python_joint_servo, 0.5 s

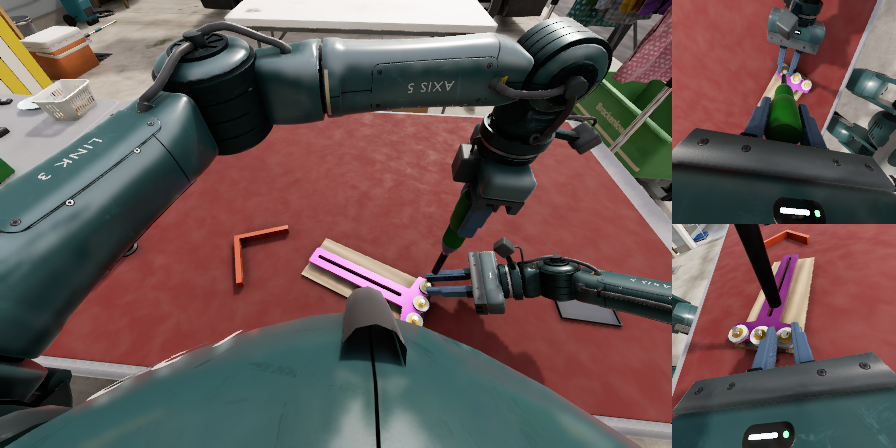R joints 59 61 -105 94 -13 38 -123, 385 -166 801, 8 90 -43, 100 -9 0, 21. L joints 94 -13 -86 73 -87 94 -8, 386 -158 1012, 1 0 -100, -100 8 -1, 37. Torso joints 401. Base. Camera 105 7 1323, 63 6 -78, 10 -100 0
right.servo_j([1.037, 1.073, -1.837, 1.639, -0.227, 0.665, -2.142])
right.gripper.move(0.021)
left.servo_j([1.635, -0.225, -1.498, 1.281, -1.527, 1.648, -0.144])
left.gripper.move(0.037)
torso.move(0.401)
base.move(0.000, 0.000, 0.000)

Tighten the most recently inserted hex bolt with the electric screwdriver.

right.servo_j([1.035, 1.072, -1.836, 1.637, -0.226, 0.665, -2.144])
left.servo_j([1.621, -0.227, -1.512, 1.272, -1.532, 1.643, -0.153])
left.gripper.move(0.015)
